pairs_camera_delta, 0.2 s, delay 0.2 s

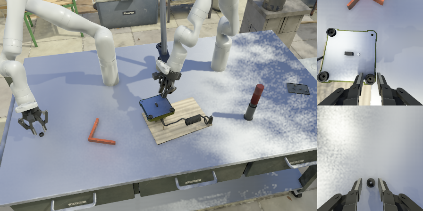R -570 111 1268, 15 86 49, -90 33 -29, 36. L 23 -69 1332, -31 74 59, -44 -67 60, 31. Camera 1064, 0 -67 -74

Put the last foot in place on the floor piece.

R: position x=-1 y=+2 z=+2 | L: position x=+0 y=+0 z=+0 grip=+1
